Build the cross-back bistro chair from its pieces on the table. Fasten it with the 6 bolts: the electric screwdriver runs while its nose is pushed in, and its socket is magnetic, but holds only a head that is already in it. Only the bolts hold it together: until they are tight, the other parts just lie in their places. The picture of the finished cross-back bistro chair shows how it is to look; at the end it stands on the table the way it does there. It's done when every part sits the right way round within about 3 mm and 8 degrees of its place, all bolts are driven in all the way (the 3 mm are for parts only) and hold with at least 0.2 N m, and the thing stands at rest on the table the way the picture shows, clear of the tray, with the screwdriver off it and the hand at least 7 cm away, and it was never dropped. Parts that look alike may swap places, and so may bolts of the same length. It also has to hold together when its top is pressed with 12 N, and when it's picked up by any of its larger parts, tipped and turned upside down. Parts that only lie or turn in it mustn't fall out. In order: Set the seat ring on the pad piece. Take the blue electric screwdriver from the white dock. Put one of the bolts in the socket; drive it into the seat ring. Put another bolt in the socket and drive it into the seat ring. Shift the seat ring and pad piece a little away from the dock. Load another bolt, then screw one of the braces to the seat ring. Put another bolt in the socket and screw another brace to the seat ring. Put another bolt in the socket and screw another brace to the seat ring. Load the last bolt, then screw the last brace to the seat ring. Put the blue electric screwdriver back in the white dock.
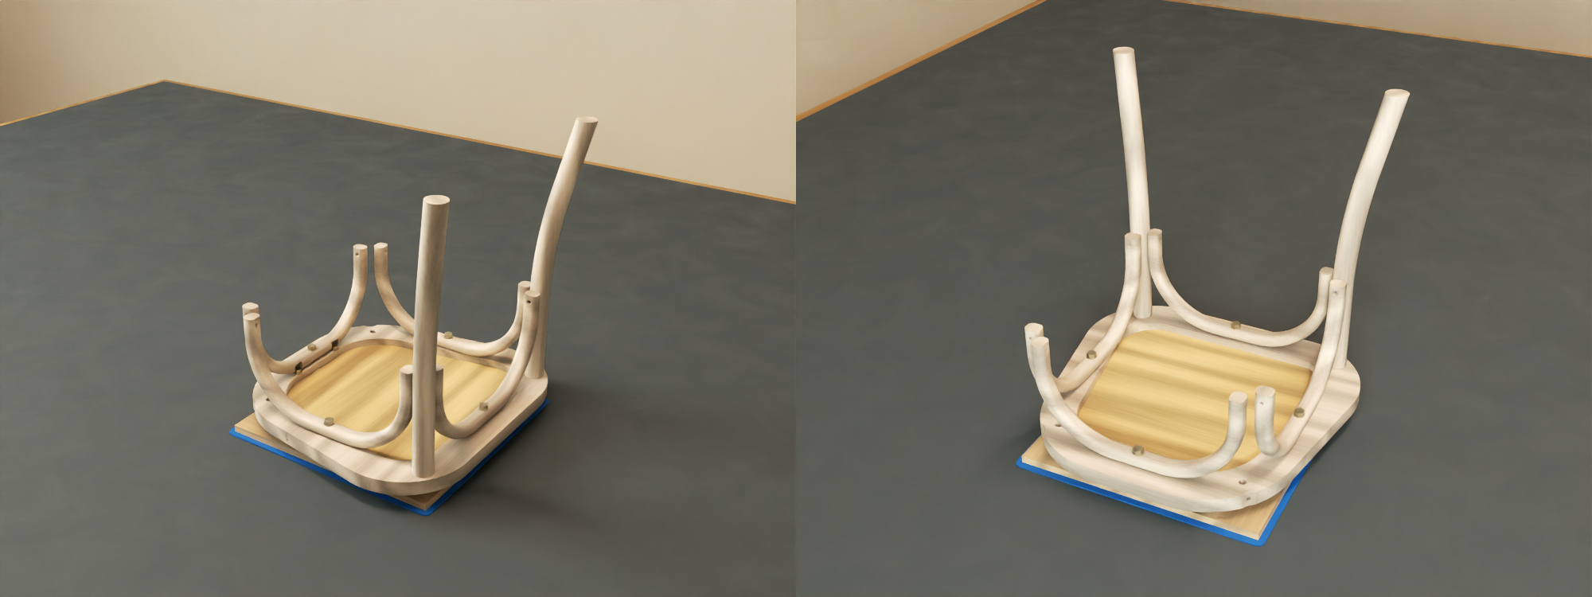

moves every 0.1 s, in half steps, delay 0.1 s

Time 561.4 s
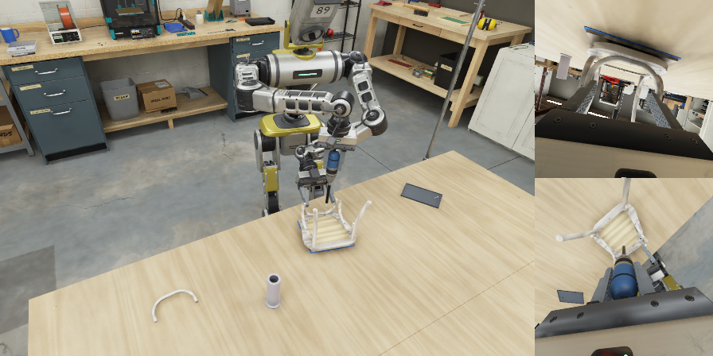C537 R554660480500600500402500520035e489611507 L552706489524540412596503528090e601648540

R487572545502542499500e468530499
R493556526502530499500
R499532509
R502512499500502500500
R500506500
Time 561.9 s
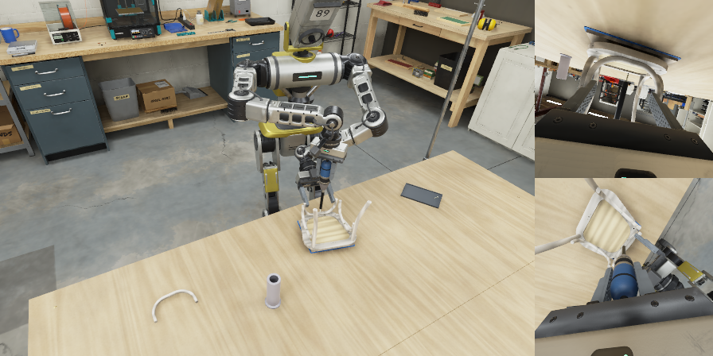C537 R552674488501600501410500544035e482619506 L552706489524540412596503528090e602649539

hold
hold
hold
hold
hold
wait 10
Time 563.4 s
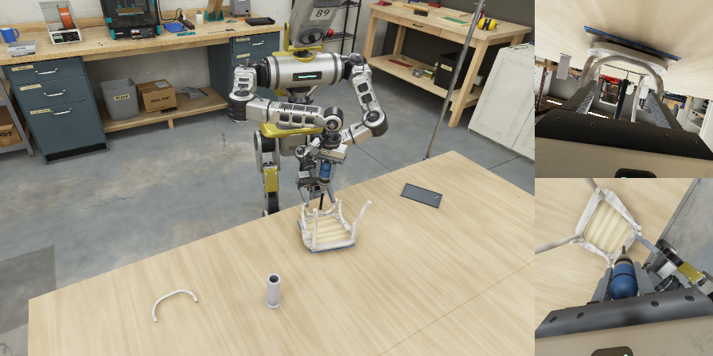C537 R552675488501600501410500544035e482619506 L552706489524540412596503528090e602649539

hold
R500500504
R498504507
R498508505
R499508503
R498506501
R498504501
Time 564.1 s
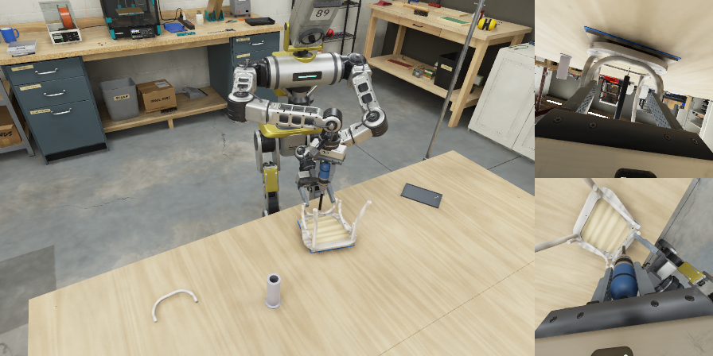C537 R552677489501600501410500544035e481620506 L552706489524540412596503528090e602649539

hold
hold
hold
hold
hold
hold
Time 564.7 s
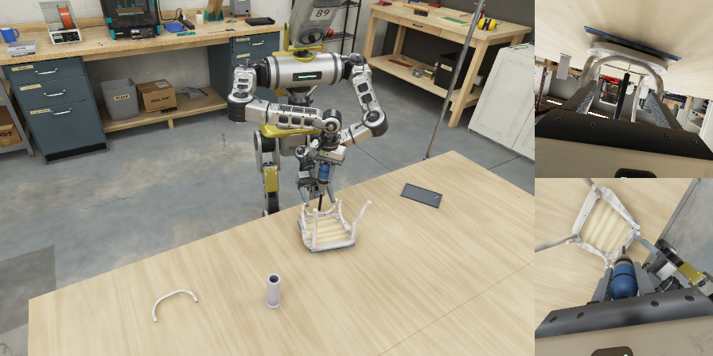C537 R551677489501600501410500544035e481620506 L552706489524540412596503528090e602649539

hold
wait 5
R502500499
R502502499
R500502500
R499500503
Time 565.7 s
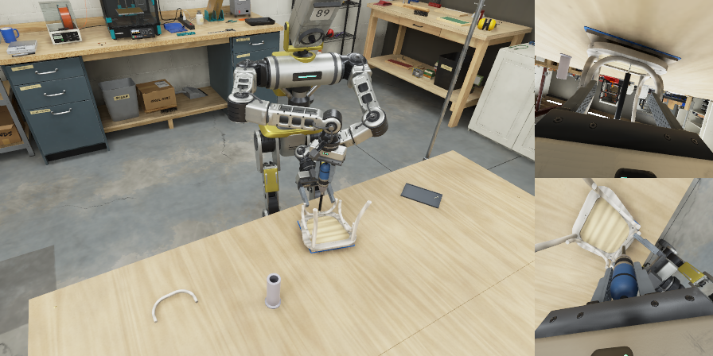C537 R552678489501600501410500544035e481621506 L552706489524540412596503528090e602649539

R498500501
R497500499
R501500497
hold
hold
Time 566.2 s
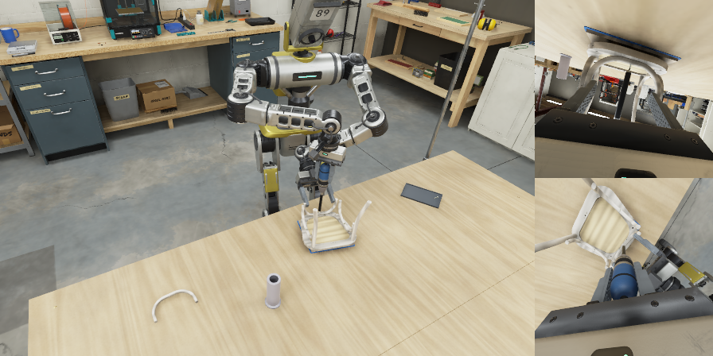C537 R552678489501600501410500544035e481621506 L552706489524540412596503528090e602649539

R497498503
R496498501
R497498497
R501500497
R504500500
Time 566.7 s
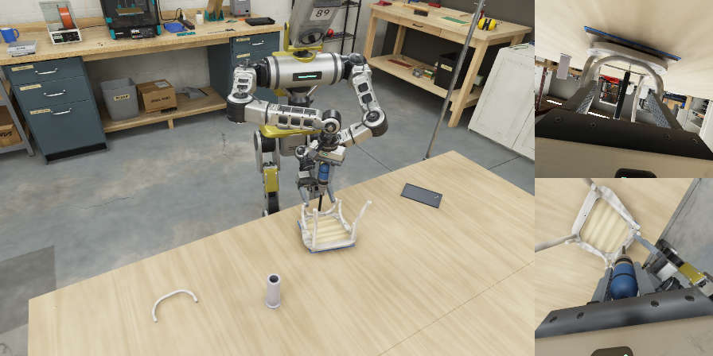C537 R551678489501600501410501544035e481621506 L552706489524540412596503528090e602649539

R503498503
R497498503
R496500500
R499502496
hold
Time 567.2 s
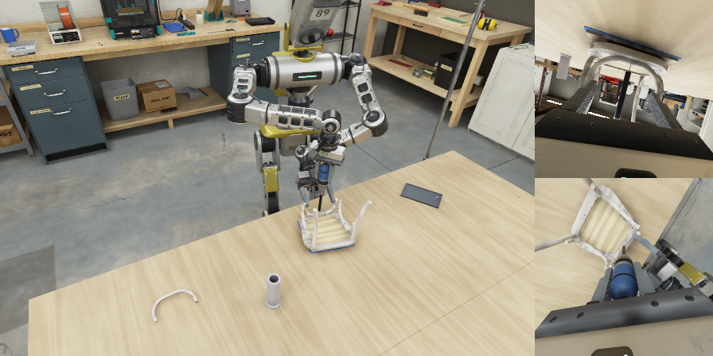C537 R551678490501600501410501544035e481621506 L552706489524540412596503528090e602649539

hold
hold
hold
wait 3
R497502499
hold
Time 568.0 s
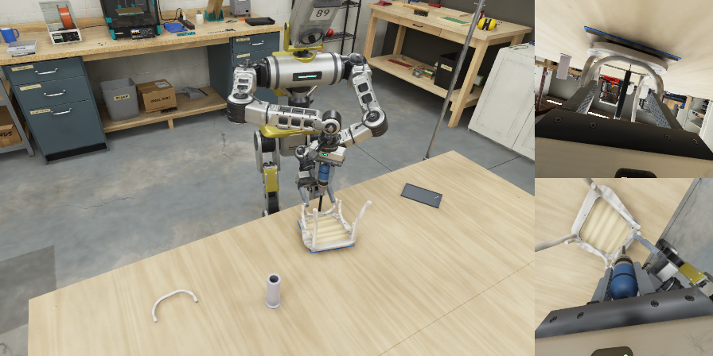C537 R552678490501600501410501544035e481621506 L552706489524540412596503528090e602649539

hold
R500498500499500503500
hold
hold
hold
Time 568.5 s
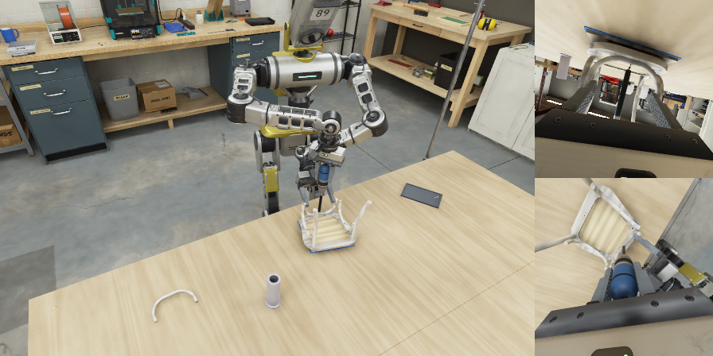C537 R551679490501600501410500544035e481621506 L552706489524540412596503528090e602649539

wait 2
R499502498
R499506498
R497508499
R497506499
R497510499
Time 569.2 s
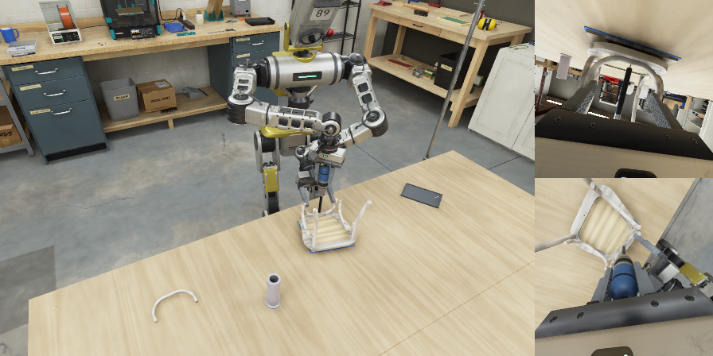C537 R552680489501600501410501544035e481622506 L552706489524540412596503528090e602649539

R498512501
R498514501
R497514499
R497514499
hold
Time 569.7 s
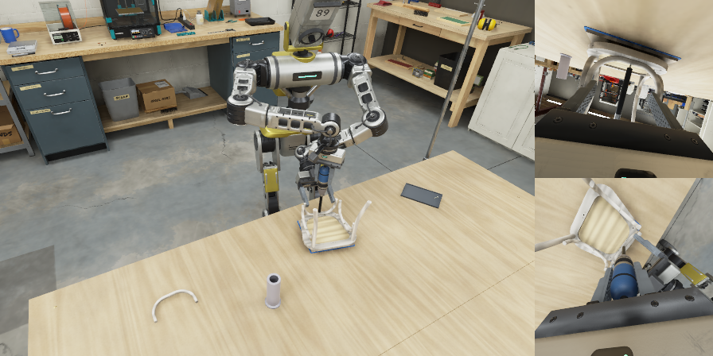C537 R552681490501600501410501543035e481623506 L552706489524540412596503528090e602649539

hold
R499512498
hold
R499512498
hold
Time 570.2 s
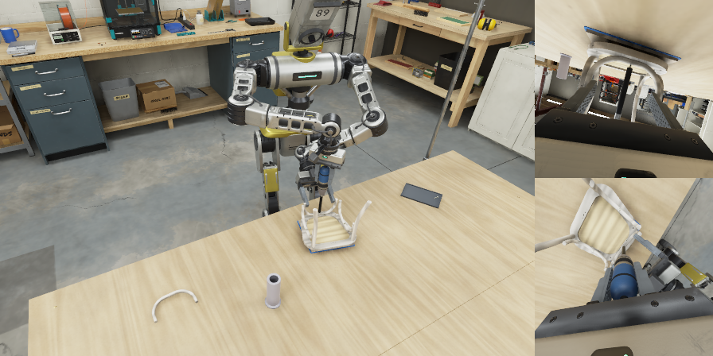C537 R552681490501600501410500544035e481623506 L552706489524540412596503528090e602649539

R499514498
hold
R500514500
hold
hold
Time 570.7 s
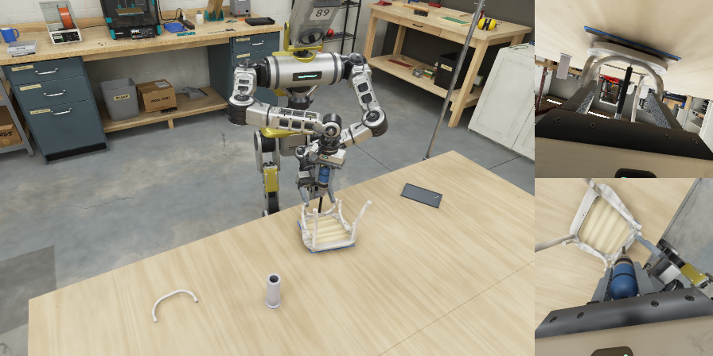C537 R552681490500600501410500544035e482623506 L552706489524540412596503528090e602649539

R497514499
hold
hold
hold
R497514499
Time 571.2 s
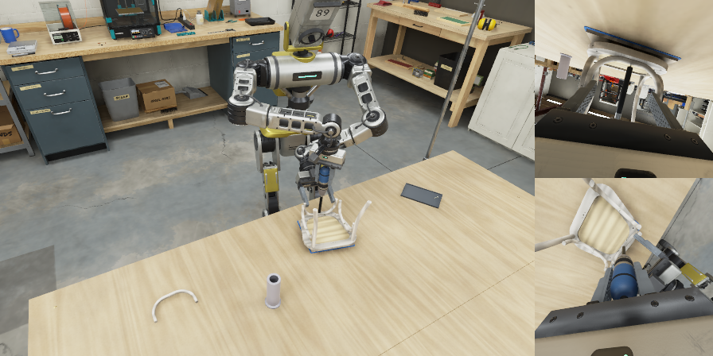C537 R552681490501600501410500544035e481623506 L552706489524540412596503528090e602649539

R499514496
hold
R497514499
hold
hold
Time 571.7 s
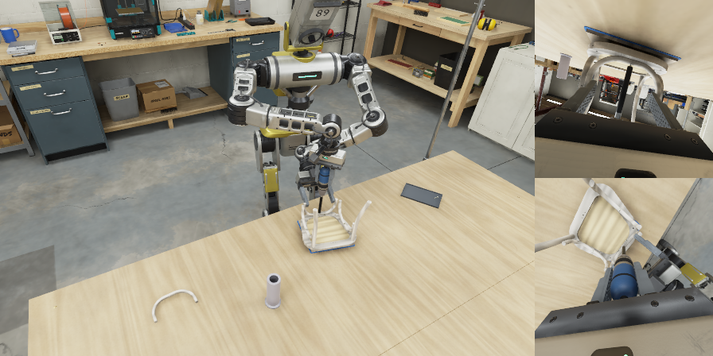C537 R552681489501600501410500543035e481623506 L552706489524540412596503528090e602649539

R499514498
hold
hold
R497514499
hold
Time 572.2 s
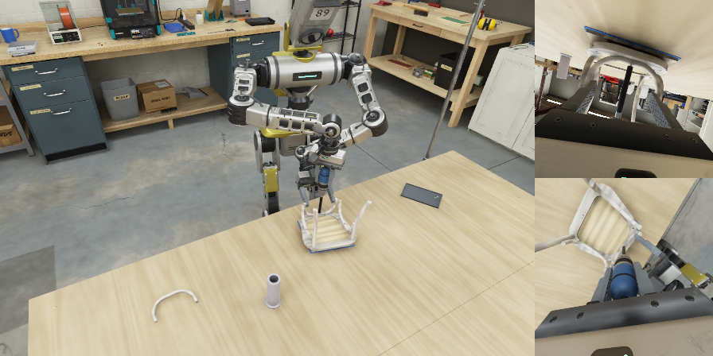C537 R552682490500600501410500544035e482623506 L552706489524540412596503528090e602649539

hold
hold
hold
hold
R498512501
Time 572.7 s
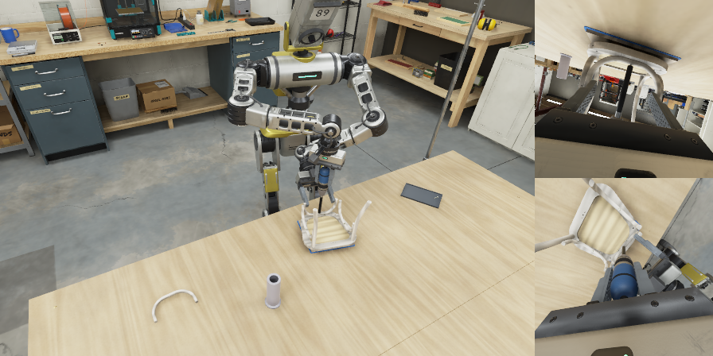C537 R552682490501600501410500543035e481623506 L552706489524540412596503528090e602649539

hold
R499514498
hold
hold
R497512499
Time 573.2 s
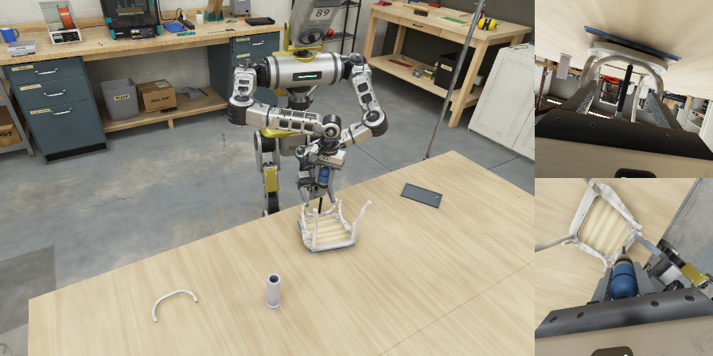C537 R552682490501600501410500544035e482623506 L552706489524540412596503528090e602649539

hold
R497512499
R498514501
hold
hold
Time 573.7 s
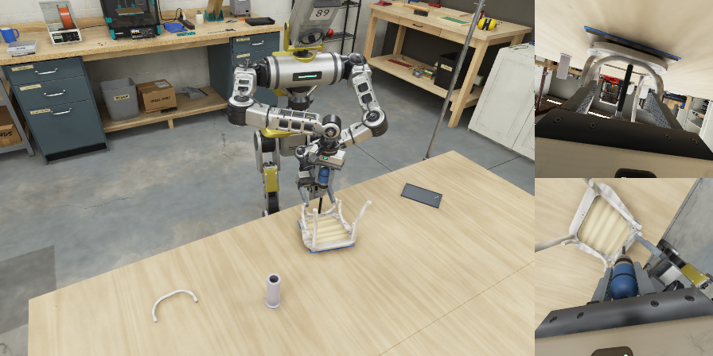C537 R552682490501600501410500544035e481623506 L552706489524540412596503528090e602649539

hold
R498514501
hold
R499514498
R499514498
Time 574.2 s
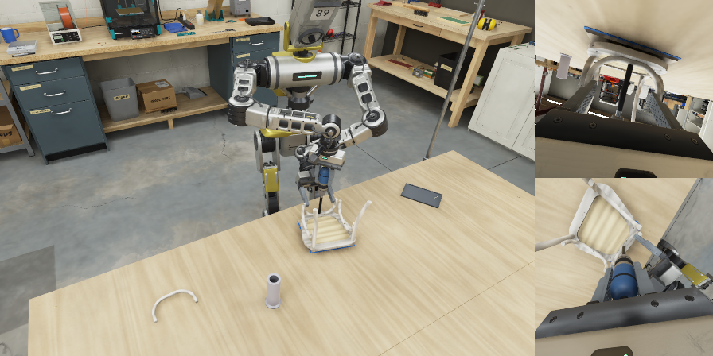C537 R552682490501600500410500544035e481623506 L552706489524540412596503528090e602649539

hold
hold
hold
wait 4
R500510500
R500502500
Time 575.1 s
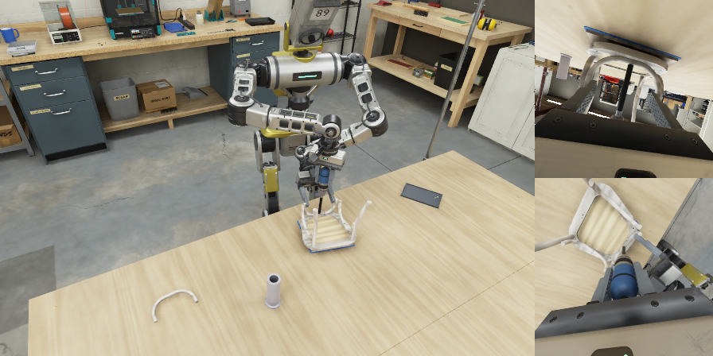C537 R552682490500600501410500543035e482623506 L552706489524540412596503528090e602649539

R500498500
R500496500
R500494500
R500488500 L500504500501500502489
R500472500
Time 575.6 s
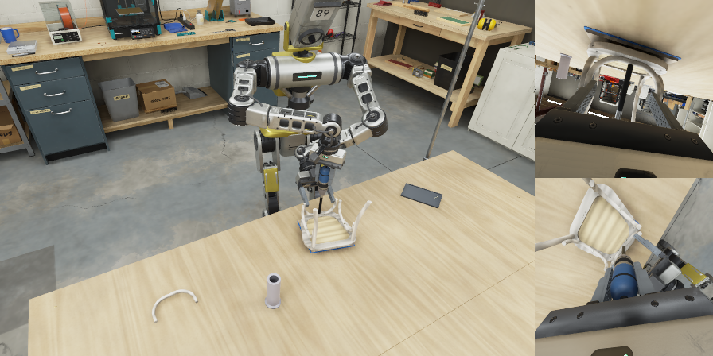C537 R552681490500600500410500544035e481623506 L552706489524540412596503528090e602649539

R499454498
R501440502e498464501
R500502500
hold
R498524501
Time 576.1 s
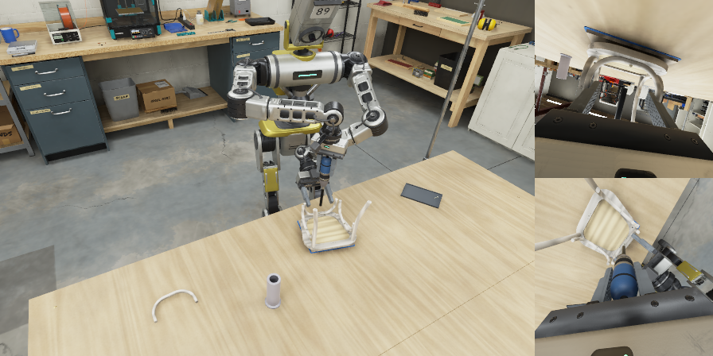C537 R552673490500600500410500544035e481618506 L552706489524540412596504528079e602648540

hold
hold
hold
L500500500
R500488500 L498494511
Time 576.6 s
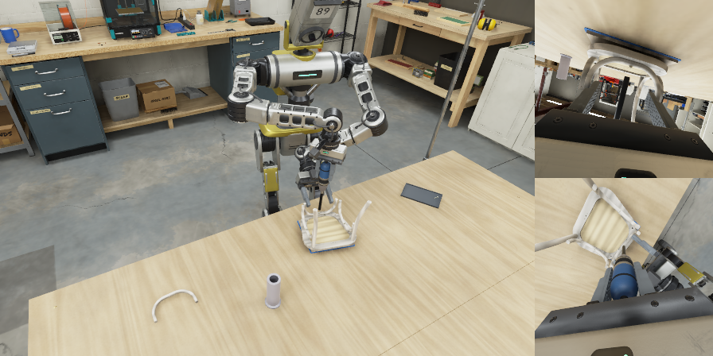C537 R552677490500600500410500544035e481620506 L552707489524541412596504528079e602649540

R503474501 L493484526
R501450502 L490480538
R499430503 L491480544502500499500
R498428501 L494486536
R502444499 L497492520
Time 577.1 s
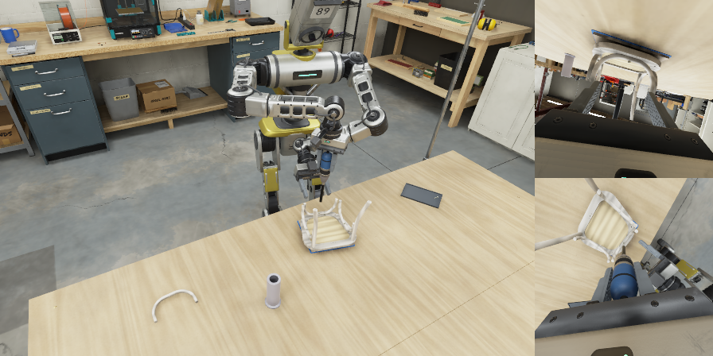C537 R552665490500600500410500544035e481616506 L550702498524542412596504527079e602648539

R502466499 L498498507
R500484500
R498494501
hold
R500498500499500498500
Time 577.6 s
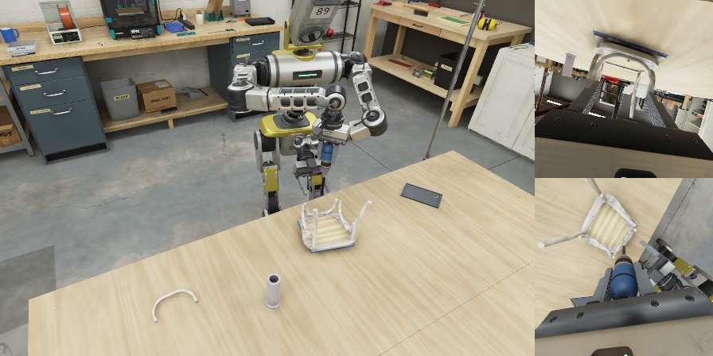C537 R552659490500600501410500544035e482612507 L550702499524541412596503528079e602649539

hold
hold
R501498502
hold
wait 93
L510500503
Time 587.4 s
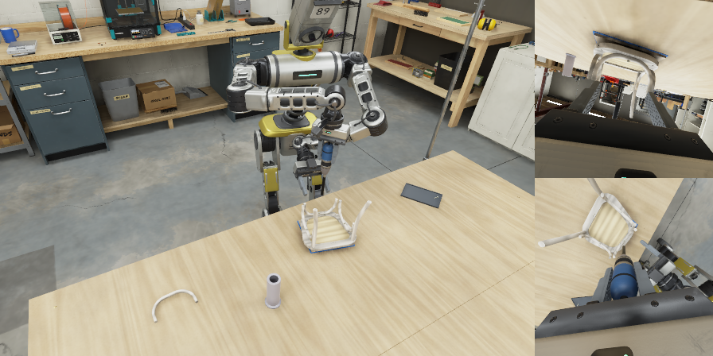C537 R552659490501600500410501544035e481612507 L550702499524541412596503528079e602649539

L525502504
L553504506501500502500
L580506509503498508495
L595508510505492519500
L600512512511486530487e603478532
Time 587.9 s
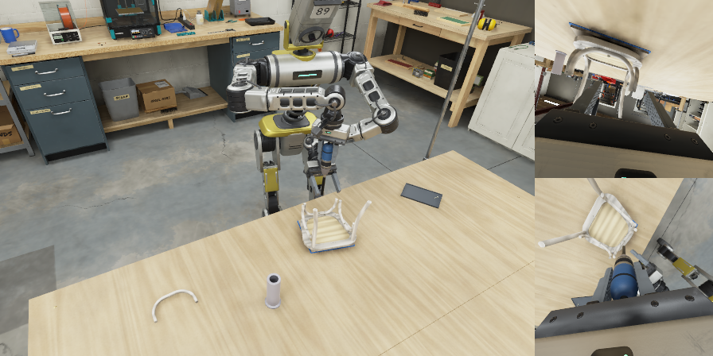C537 R552659490501600500410501544035e481612506 L563703501523544413596507529074e612647541

Re502494499 L601510514514480538500
L604508517516476543490
L602510518519472546500
L596514518522468547490
L589510516522466547500
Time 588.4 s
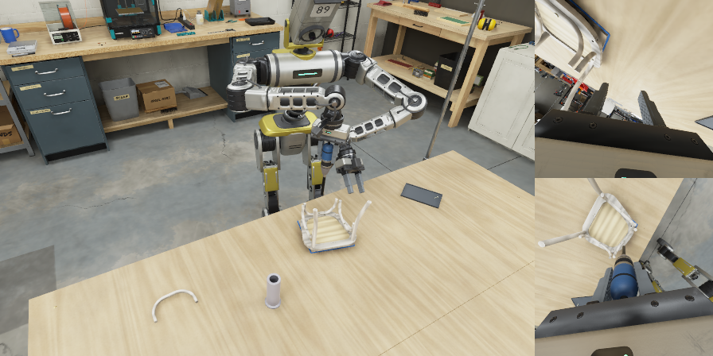C537 R552659490501600500410501544035e481612506 L591706506520564426578536551043e641639556

L585510518521464546491
L585510518521460541500
L585510518525458538491
L583508518525458538500
L583510518526456535490
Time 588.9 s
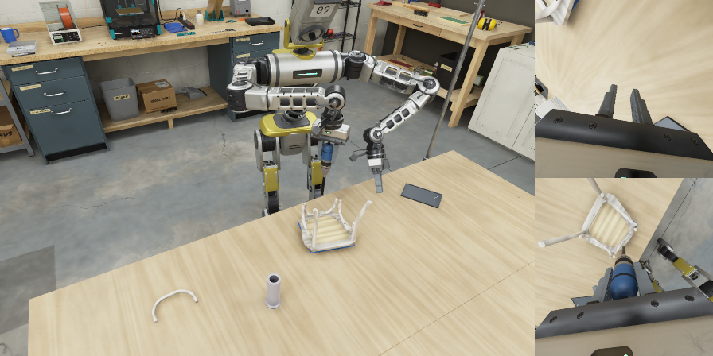C537 R552659490501600500410501544035e481612506 L614708511513584447536546581025e658632577

L584510520526454531500
L583508523526452529495
L586508524527452526500
L588508519528452524500
L590510520529452521500
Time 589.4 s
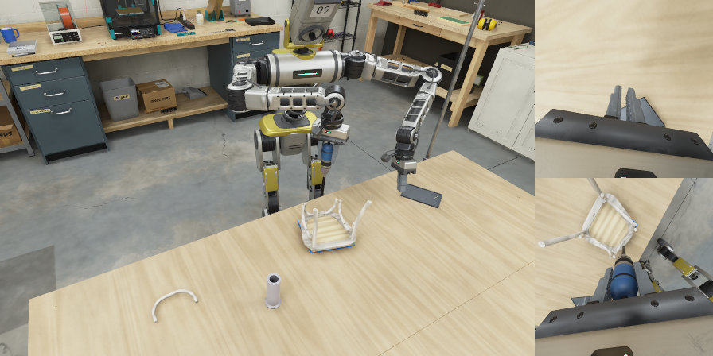C537 R552659490501600500410501544035e481612506 L637711516505596472485528595010e663627589

L593512521528454518500
L597512522526458514500
L601512520522464509500e497500486
L595516516515476505500
L583522512507488502500
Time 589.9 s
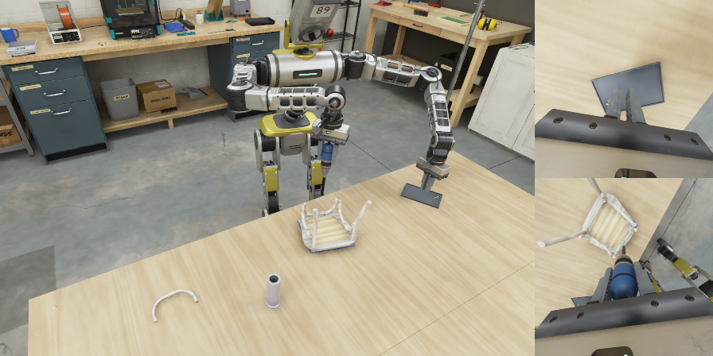C537 R552659490501600500410501544035e481612506 L663714522498600496448503585010e663627589

L554526508
L524522502
L504514499
hold
R500498500
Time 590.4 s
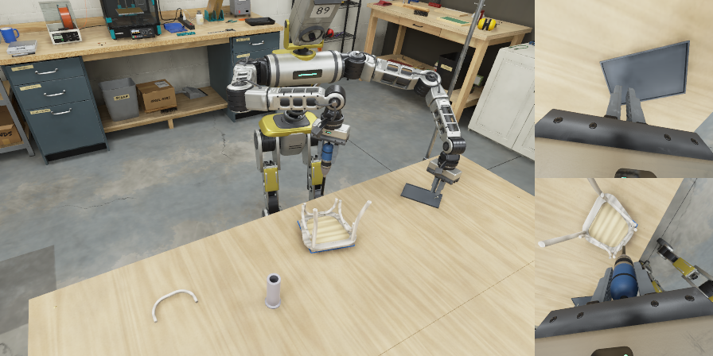C537 R552659490501600500410501544035e481612506 L672719523497600497445501584010e662630587

hold
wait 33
L500502500502502499500
L502504499502510499500
L503510497500522500500
L504518499500536500500
